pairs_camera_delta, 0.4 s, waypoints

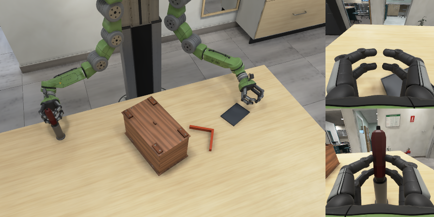R -546 47 1369, 34 66 -67, -94 27 -20, 18, tips 19 -18 145, 18 16 145, -18 16 145, -18 -18 145. L 509 -33 1514, 33 86 -39, -94 26 -22, 12, tips 18 14 131, 18 -14 130, -18 -14 130, -18 14 130. Base. Camera 1988, 0 -65 -76

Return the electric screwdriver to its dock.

R: position x=+0 y=+1 z=+0 rotation rx=-0.1 ry=-0.1 rz=-0.1 grip=+4 thumb thumb_x=+0 thumb_y=-3 thumb_z=+1 index index_x=+0 index_y=+2 index_z=+1 middle middle_x=+0 middle_y=+3 middle_z=+0 ring ring_x=+0 ring_y=-3 ring_z=+1 | L: position x=+0 y=+0 z=+0 thumb thumb_x=+0 thumb_y=+0 thumb_z=+0 index index_x=+0 index_y=+0 index_z=+0 middle middle_x=+0 middle_y=+0 middle_z=+0 ring ring_x=+0 ring_y=+0 ring_z=+0 | base forward=+0 left=+0 turn_left=+0.0
